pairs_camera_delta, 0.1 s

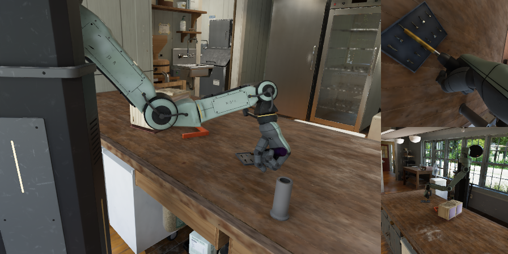R 231 149 835, -47 87 -14, 85 49 18, 0, tips 44 75 124, 27 48 79, 7 48 78, -13 44 72. Base. Camera 425, 2 -95 -32

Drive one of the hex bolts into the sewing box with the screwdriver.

position x=-1 y=-1 z=+2 rotation rx=+0.2 ry=+0.1 rz=-0.1 thumb thumb_x=-1 thumb_y=+3 thumb_z=-2 index index_x=+1 index_y=+7 index_z=-10 middle middle_x=-1 middle_y=+7 middle_z=-8 ring ring_x=-1 ring_y=+9 ring_z=-7
